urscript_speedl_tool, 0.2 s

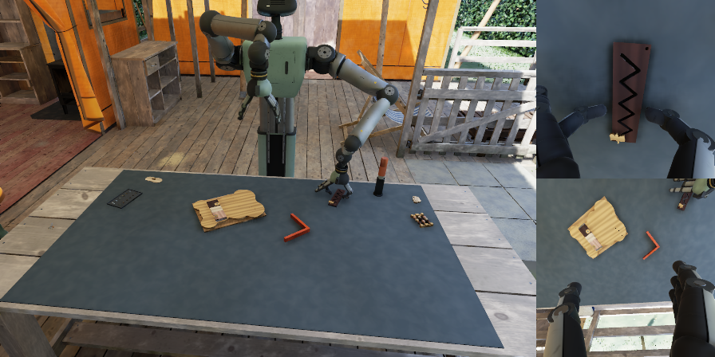R -34 474 1244, 0 100 0, 99 0 -10, 126, tips 0 -75 145, 23 74 147, 0 74 147, -23 74 147. L 345 973 1440, -4 100 2, 89 4 -46, 50, tips 0 35 130, 23 -102 129, 0 -33 132, -23 -103 129. Base. Camera 987, 0 52 86, 100 0 0

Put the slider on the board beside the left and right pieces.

speedl(in_tool([0.000, 0.000, 0.000, 0.00, 0.00, 0.00]), a=5) # right
rq_move(0) # right
set_thumb([0.000, 0.000, 0.000]) # right
set_index([0.000, 0.000, 0.000]) # right
set_middle([0.000, 0.000, 0.000]) # right
set_ring([0.000, 0.000, 0.000]) # right
speedl(in_tool([0.001, 0.004, 0.020, 0.01, 0.00, -0.04]), a=5) # left
rq_move(154) # left
set_thumb([0.000, 0.000, 0.000]) # left
set_index([0.000, 0.000, 0.000]) # left
set_middle([0.000, 0.000, 0.000]) # left
set_ring([0.000, 0.000, 0.000]) # left
set_base([0.000, 0.000, 0.00])
